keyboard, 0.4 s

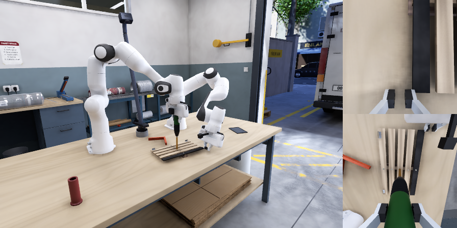R 27 334 1222, 0 100 0, 55 0 -84, 37. L 220 530 1214, -33 92 -21, -54 0 84, 15. Camera 1316, -1 23 97, 100 3 0

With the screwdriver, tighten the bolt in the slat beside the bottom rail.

R> x37
